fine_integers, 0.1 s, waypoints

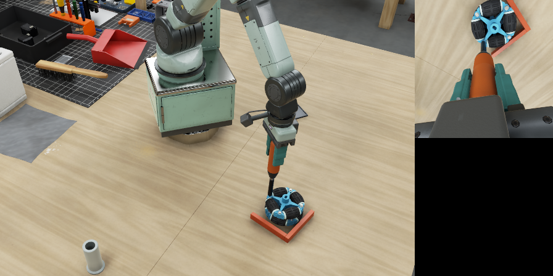R 426 128 213, 0 -1 -100, 100 3 0, 33. Camera 1254 -290 1082, -72 20 -66, 27 96 0
42615,12781,21308,21785,22511,-163,3310

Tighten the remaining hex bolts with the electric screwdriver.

42598,12783,21063,21673,22599,-151,2337
